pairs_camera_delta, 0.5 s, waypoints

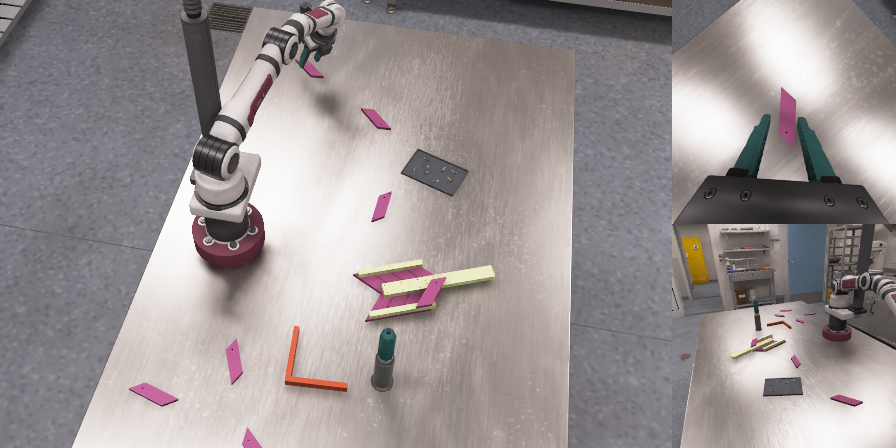R -74 -459 2176, -25 28 92, 84 -41 36, 39. Camera 1514, 1 -60 -80

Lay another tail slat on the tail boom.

position x=-6 y=-11 z=+16 rotation rx=+2.9 ry=-0.6 rz=-1.4
